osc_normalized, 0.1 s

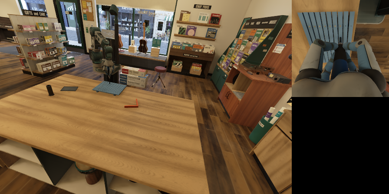R 364 268 167, 0 -1 -100, -72 70 -1, 25, tips 0 -23 156, 23 0 155, 0 22 156, -21 0 156. Base. Camera 1580 959 695, -84 -16 -51, -24 96 10

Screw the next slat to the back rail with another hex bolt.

[-0.001, 0.122, 0.007, 0.000, 0.000, 0.000, 0.87, 0.000, 0.000, 0.000, 0.000, 0.000, 0.000, 0.000, 0.000, 0.000, 0.000, 0.000, 0.000, 0.000, 0.000, 0.000]
